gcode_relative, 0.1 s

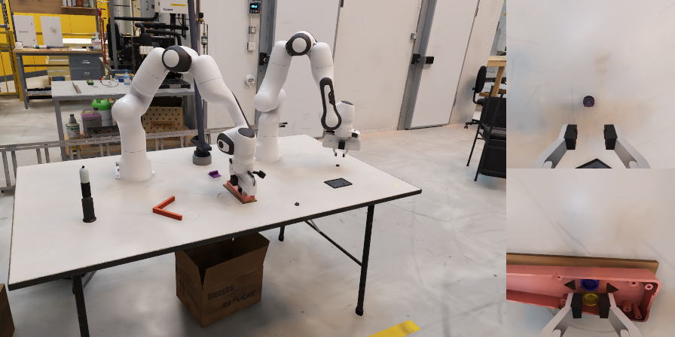R 453 9 28, -13 3 -99, 99 0 -13, 18. L 308 672 68, 0 0 -100, 64 77 0, 30. Camera 1811 -701 746, -81 45 -37, 47 88 5

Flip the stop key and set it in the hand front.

T1 G91 G1 X-0.9 Y0.1 Z-0.5 A0.1 B-1.7 C0.0 S0.1
